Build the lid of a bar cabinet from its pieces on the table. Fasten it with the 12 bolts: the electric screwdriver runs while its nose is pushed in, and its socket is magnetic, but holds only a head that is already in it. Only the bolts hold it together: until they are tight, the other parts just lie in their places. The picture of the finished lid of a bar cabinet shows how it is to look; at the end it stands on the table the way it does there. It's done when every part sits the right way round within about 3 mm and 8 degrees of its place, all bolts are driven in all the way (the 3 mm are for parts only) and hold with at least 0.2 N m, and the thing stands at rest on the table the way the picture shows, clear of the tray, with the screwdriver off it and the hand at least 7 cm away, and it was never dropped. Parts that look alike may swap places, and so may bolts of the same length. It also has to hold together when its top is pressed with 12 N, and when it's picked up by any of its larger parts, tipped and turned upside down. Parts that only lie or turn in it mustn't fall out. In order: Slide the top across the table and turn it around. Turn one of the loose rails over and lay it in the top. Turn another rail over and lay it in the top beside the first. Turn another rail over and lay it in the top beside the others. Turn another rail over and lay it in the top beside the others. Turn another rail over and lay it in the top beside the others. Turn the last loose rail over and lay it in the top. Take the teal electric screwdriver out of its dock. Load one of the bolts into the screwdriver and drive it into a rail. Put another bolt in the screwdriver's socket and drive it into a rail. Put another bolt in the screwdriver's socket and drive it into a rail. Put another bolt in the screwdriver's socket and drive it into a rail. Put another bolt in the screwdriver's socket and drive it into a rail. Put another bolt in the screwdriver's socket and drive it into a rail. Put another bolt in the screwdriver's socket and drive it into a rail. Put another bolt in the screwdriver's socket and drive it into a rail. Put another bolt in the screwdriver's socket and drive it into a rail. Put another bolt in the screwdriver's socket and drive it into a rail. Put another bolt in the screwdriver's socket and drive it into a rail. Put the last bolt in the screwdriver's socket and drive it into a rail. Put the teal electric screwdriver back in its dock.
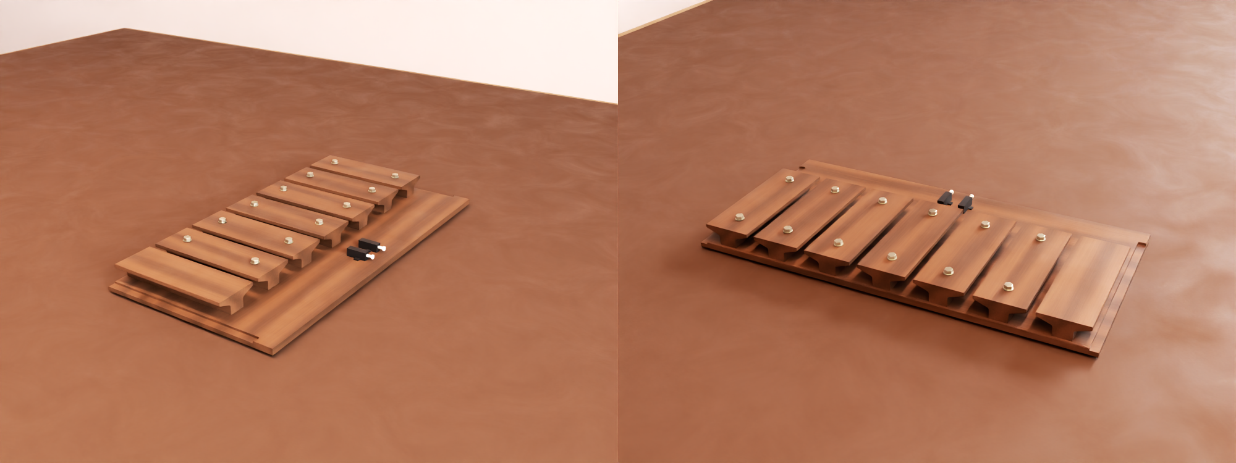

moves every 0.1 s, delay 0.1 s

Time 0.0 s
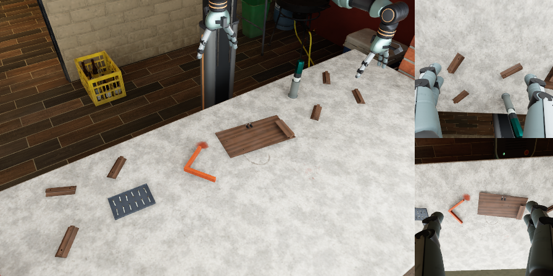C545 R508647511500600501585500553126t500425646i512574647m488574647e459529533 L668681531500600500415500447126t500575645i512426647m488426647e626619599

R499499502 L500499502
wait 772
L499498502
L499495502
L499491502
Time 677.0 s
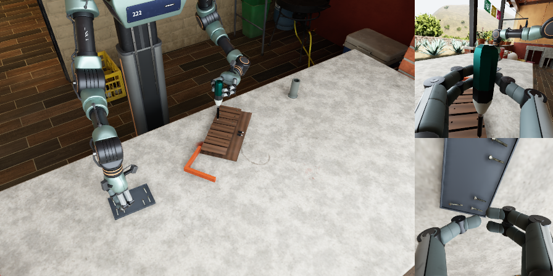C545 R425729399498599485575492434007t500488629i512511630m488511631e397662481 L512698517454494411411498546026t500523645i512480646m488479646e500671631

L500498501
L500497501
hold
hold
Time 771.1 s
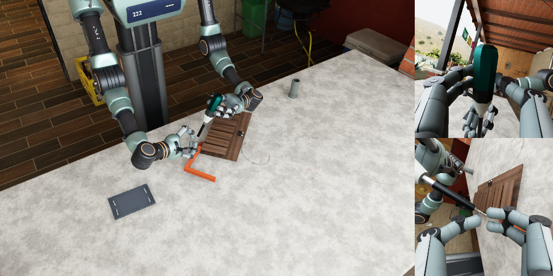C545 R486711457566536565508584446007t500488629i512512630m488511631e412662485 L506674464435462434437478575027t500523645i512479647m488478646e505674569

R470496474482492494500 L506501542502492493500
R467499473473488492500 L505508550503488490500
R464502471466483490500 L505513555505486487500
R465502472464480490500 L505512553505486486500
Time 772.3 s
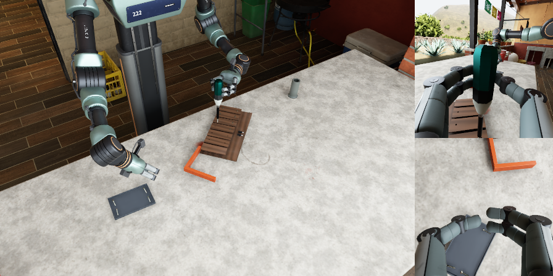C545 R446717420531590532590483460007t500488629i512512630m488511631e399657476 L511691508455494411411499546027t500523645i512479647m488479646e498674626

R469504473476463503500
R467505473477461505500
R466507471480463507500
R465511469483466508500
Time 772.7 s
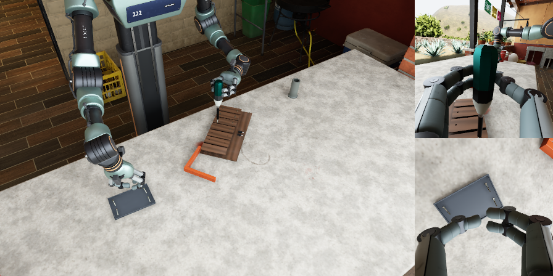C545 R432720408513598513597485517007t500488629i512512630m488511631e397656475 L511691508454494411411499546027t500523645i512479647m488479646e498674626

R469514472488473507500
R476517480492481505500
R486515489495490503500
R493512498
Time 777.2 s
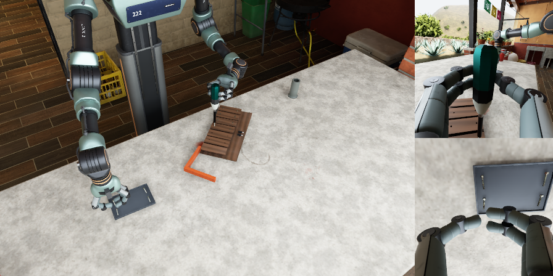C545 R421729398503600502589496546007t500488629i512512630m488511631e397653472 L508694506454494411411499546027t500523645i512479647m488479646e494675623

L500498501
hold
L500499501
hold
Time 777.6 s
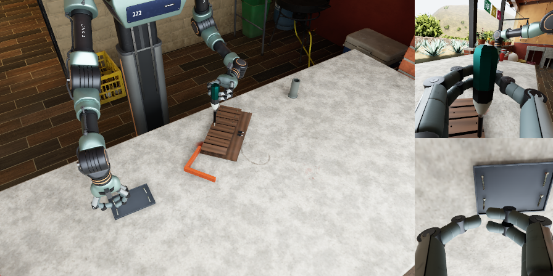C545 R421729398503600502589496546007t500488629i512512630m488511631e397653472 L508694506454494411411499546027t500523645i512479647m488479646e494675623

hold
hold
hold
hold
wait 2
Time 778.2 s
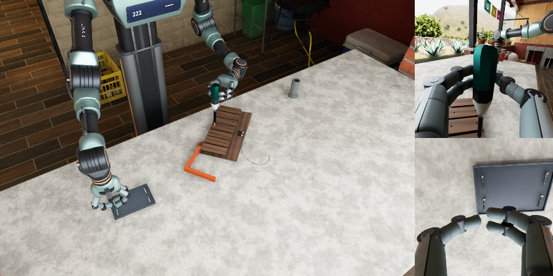C545 R421729398503600502589496546007t500488629i512512630m488511631e397653472 L508694506454494411411499546027t500523645i512479647m488479646e495675623

hold
hold
hold
hold
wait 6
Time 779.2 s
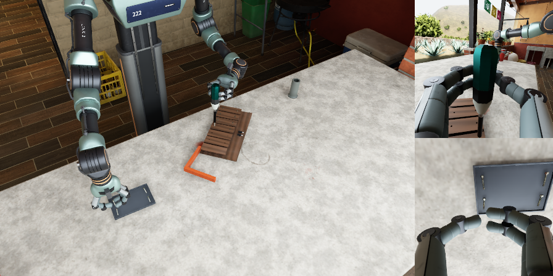C545 R421729398503600502589496546007t500488629i512512630m488511631e397653472 L508694506454494411411499546027t500523645i512479647m488479646e495675623

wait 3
L500498502
L499497502
L500496502
L501496501
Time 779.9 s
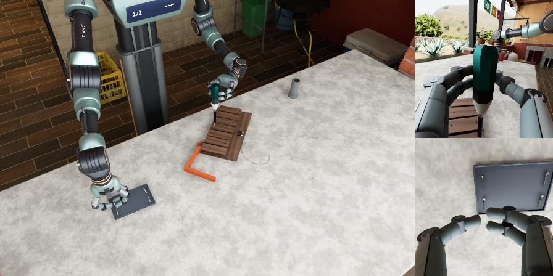C545 R421729398503600502589496546007t500488629i512512630m488511631e397653472 L508694506454494411411499546027t500523645i512479647m488479646e495675623

L501498501
L500500501
L500501501
L500502501
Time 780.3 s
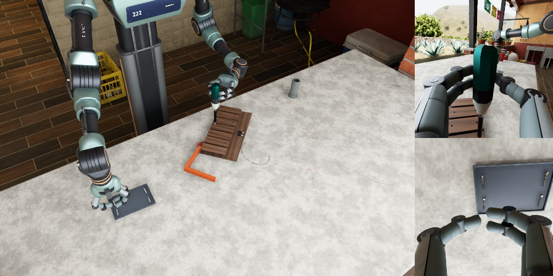C545 R421729398503600502589496546007t500488629i512512630m488511631e397653472 L508694506454494411411499546027t500523645i512479647m488479646e495675623

L500504501
L500499501
hold
hold
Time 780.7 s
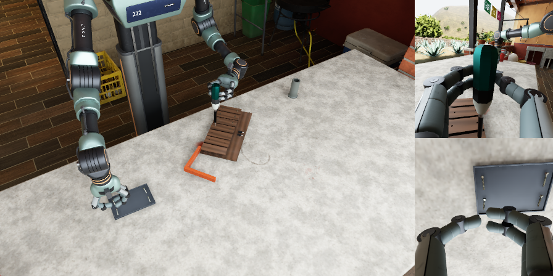C545 R421729398503600502589496546007t500488629i512512630m488511631e397653472 L508694506454494411411499546027t500523645i512479647m488479646e495675623

hold
hold
hold
hold
hold
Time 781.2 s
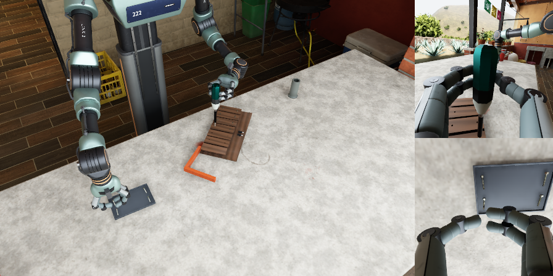C545 R421729398503600502589496546007t500488629i512512630m488511631e397653472 L509694506454494411411499546027t500523645i512479647m488479646e495675623

hold
hold
hold
hold
hold
hold
hold
Li500523490
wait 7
L500498502
L500497502
L500497501
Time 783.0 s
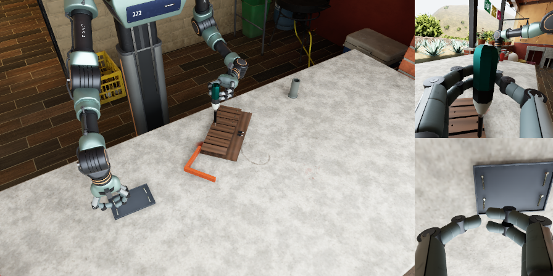C545 R421729398503600502589496546007t500488629i512512630m488511631e397653472 L509694507454494411411499546027t500523645i512479646m488479646e495675624

L499496499
hold
L499499500
L499501500
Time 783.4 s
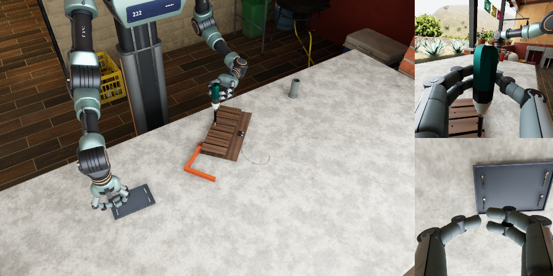C545 R421729398503600502589496546007t500488629i512512630m488511631e397653472 L508694506454494411411499546027t500523645i512479646m488479646e495675623

L500503500
L500503501
L500499501
Lm500521492
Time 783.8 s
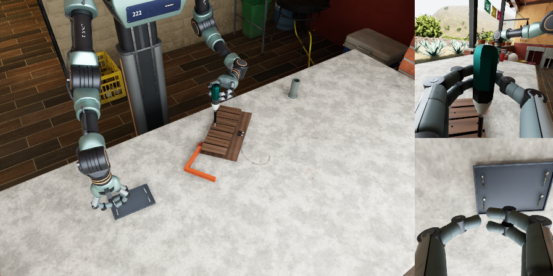C545 R421729398503600502589496546007t500488629i512512630m488511631e397653472 L508694506454494411411499546027t500523645i512479646m488479646e495675622

hold
Li500523491
hold
hold
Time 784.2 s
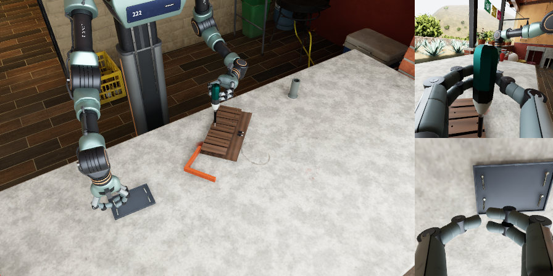C545 R421729398503600502589496546007t500488629i512512630m488511631e397653472 L508694506454494411411499546027t500523645i512479646m488479646e495675623

hold
hold
hold
hold
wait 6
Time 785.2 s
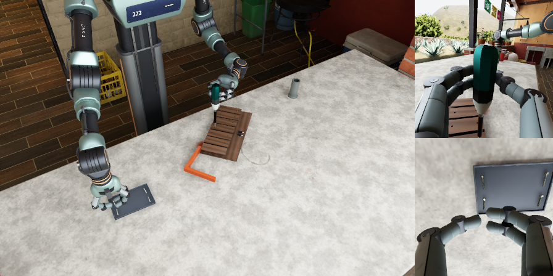C545 R421729398503600502589496546007t500488629i512512630m488511631e397653472 L508694506454494411411499546027t500523645i512479646m488479646e495675623

hold
hold
hold
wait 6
L500498501
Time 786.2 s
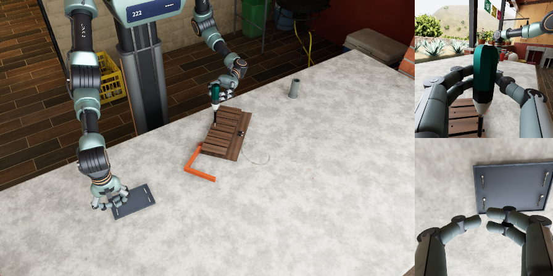C545 R421729398503600502589496546007t500488629i512512630m488511631e397653472 L508694506454494411411499546027t500523645i512479646m488479646e495675623

hold
L500497501
hold
hold
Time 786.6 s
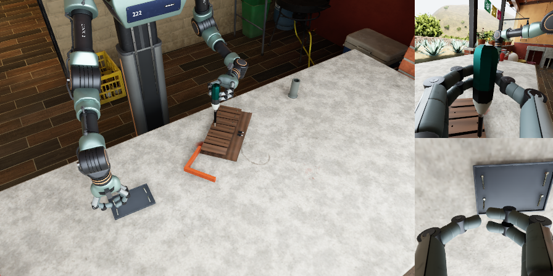C545 R421729398503600502589496546007t500488629i512512630m488511631e397653472 L509694506454494411411499546027t500523645i512479646m488479646e495675623

hold
L499500501
L499502501
L499503502
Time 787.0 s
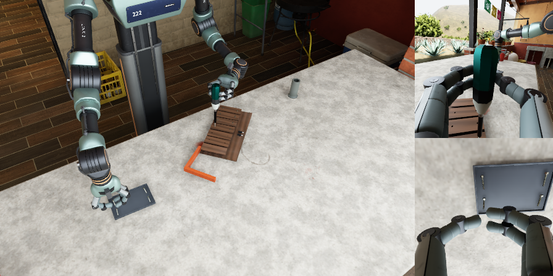C545 R421729398503600502589496546007t500488629i512512630m488511631e397653472 L508694506454494411411499546027t500523645i512479646m488479646e495675623

L500504502
L500504502
L500504502
L500505501
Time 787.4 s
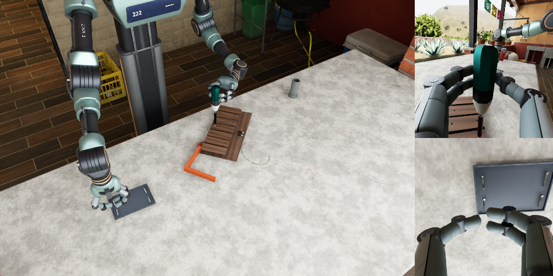C545 R421729398503600502589496546007t500488629i512512630m488511631e397653472 L508697506454494411411499546027t500523645i512479646m488479646e495675622

L500505501
L499504501
hold
L500498501
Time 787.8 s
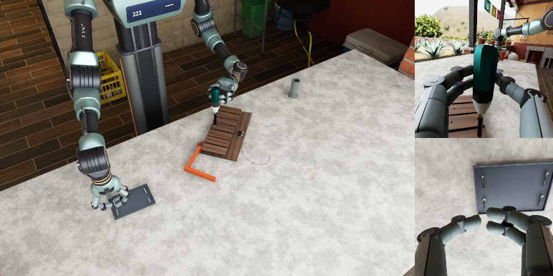C545 R421729398503600502589496546007t500488629i512512630m488511631e397653472 L508698506454494411411499546027t500523645i512479646m488479646e495676621

hold
hold
hold
hold
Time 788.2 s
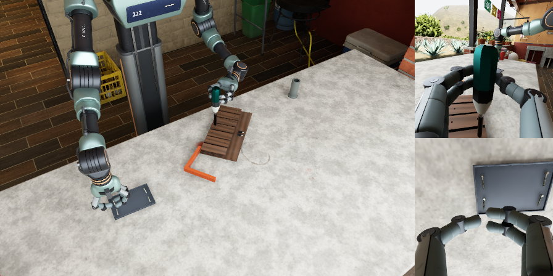C545 R421729398503600502589496546007t500488629i512512630m488511631e397653472 L509698506454494411411499546027t500523645i512479646m488479646e495676621

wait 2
L500500501
L500503501
L500505501
L500506502
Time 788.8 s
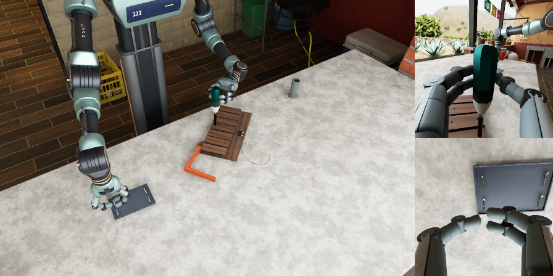C545 R421729398503600502589496546007t500488629i512512630m488511631e397653472 L509698506454494411411499546027t500523645i512479646m488479646e495676621

L500504501
hold
L500503501
L501504502
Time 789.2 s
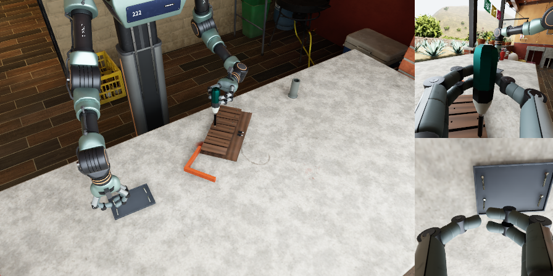C545 R421729398503600502589496546007t500488629i512512630m488511631e397653472 L508699506454494411411499546027t500523645i512479646m488479646e495676621

hold
L500504502
L500504503
L499504503
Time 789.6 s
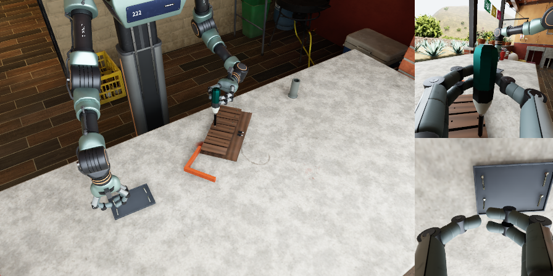C545 R421729398503600502589496546007t500488629i512512630m488511631e397653472 L509699506454493411411499546027t500523645i512479646m488479646e495676621

hold
L499504502
hold
L499505501
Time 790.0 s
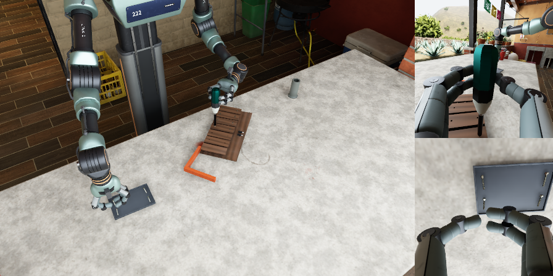C545 R421729398503600502589496546007t500488629i512512630m488511631e397653472 L508700506454493411411499546027t500523645i512479646m488479646e495676621

hold
hold
L500504501
hold
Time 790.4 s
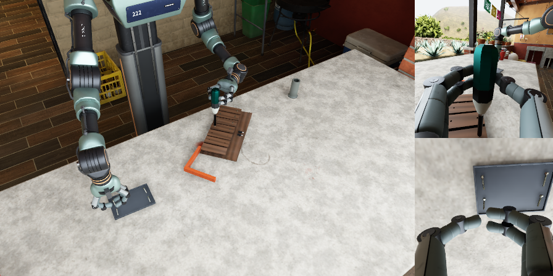C545 R421729398503600502589496546007t500488629i512512630m488511631e397653472 L508700506454493411411499546027t500523645i512479646m488479646e494676620

L501504501
hold
L501504502
L500504503
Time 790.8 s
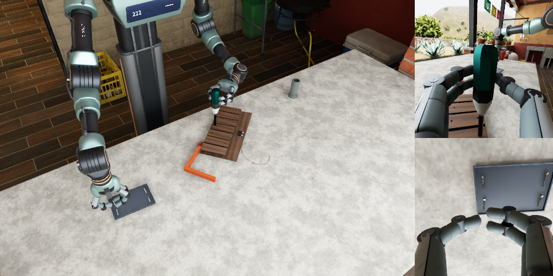C545 R421729398503600502589496546007t500488629i512512630m488511631e397653472 L508700506454493411411499546027t500523645i512479646m488479646e495676620

hold
hold
L500504502
hold
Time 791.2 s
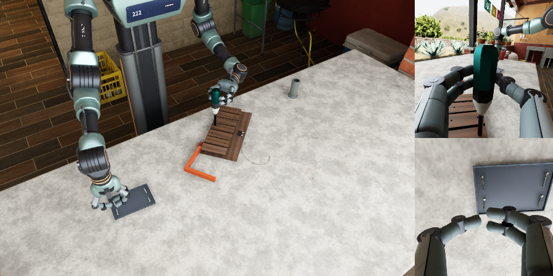C545 R421729398503600502589496546007t500488629i512512630m488511631e397653472 L508700506454493411411499546027t500523645i512479646m488479646e495676620

L500504502502500499500
hold
L500505502
hold
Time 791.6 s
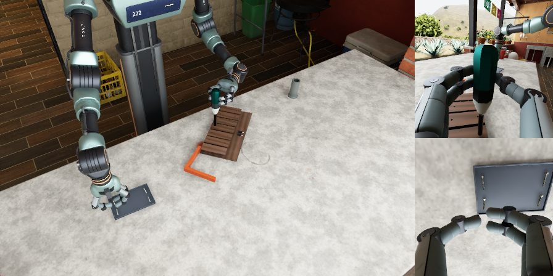C545 R421729398503600502589496546007t500488629i512512630m488511631e397653472 L508700506454495411411499546027t500523645i512479646m488479646e495676620

L500504502502500499500
hold
L500505502
hold
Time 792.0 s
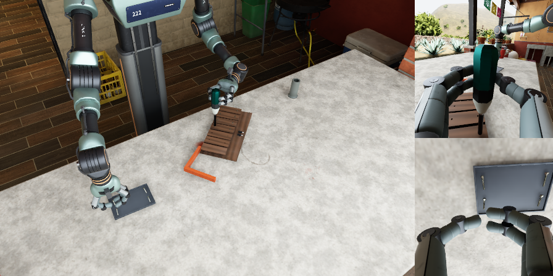C545 R421729398503600502589496546007t500488629i512512630m488511631e397653472 L508700506454496411411499546027t500523645i512479646m488479646e495676621

L500504502502500499500
L500505502
hold
L500505502502499500500t500473488
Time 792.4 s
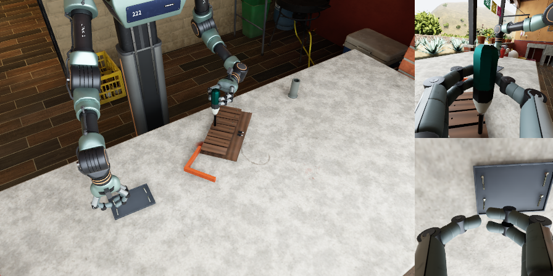C545 R421728398503600502589496546007t500488629i512512630m488511631e397653472 L508700506454496411411499546027t500523645i512479646m488479646e495676621

hold
L500504503502500499500
L500505503
hold
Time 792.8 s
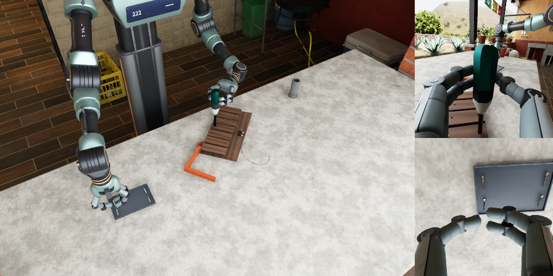C545 R421729398503600502589496546007t500488629i512512630m488511631e397653472 L508701506454497411411499546027t500523645i512479646m488479646e495676621

hold
hold
hold
hold
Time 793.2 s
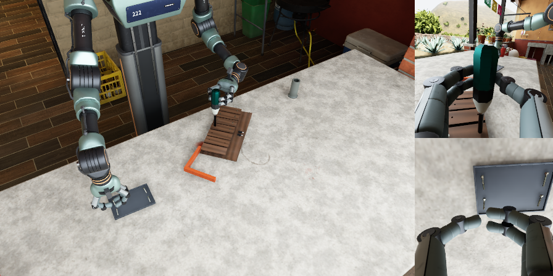C545 R421729398503600502589496546007t500488629i512512630m488511631e397653472 L508701506454498411411499546027t500523645i512479646m488479646e495676621

hold
L500505502
hold
hold
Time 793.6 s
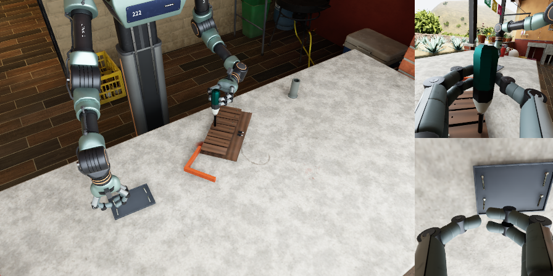C545 R421728398503600502589496546007t500488629i512512630m488511631e397653472 L508701506454498411411499546027t500523645i512479646m488479646e495676621

hold
Li500520493m500518494
L500505503m500519493
Lm500520492
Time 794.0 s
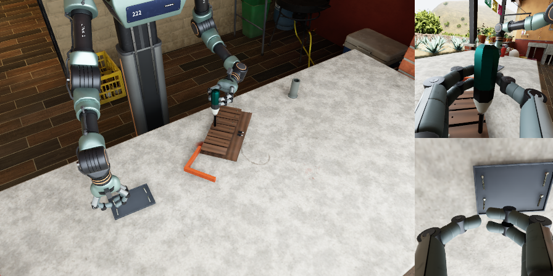C545 R421729398503600502589496546007t500488629i512512630m488511631e397653472 L508701506455498411411499545027t500524645i512480646m488479646e495676621

hold
hold
hold
hold
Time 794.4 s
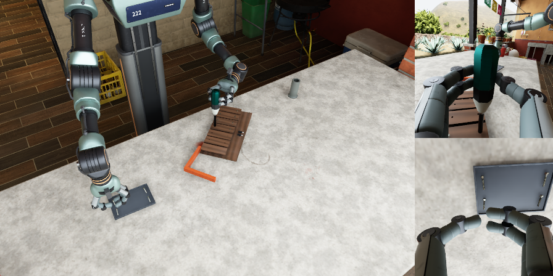C545 R421728398503600502589496546007t500488629i512512630m488511631e397653472 L508701506454498411411499546027t500523645i512479646m488479646e495676621

hold
hold
hold
hold
hold
hold
hold
hold
hold
Li500522492
hold
hold
hold
hold
hold
hold
hold
hold
hold
Lt500472487
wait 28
Rt500497500i500503500m500504500
R501500502t500493500i500507500m500508500
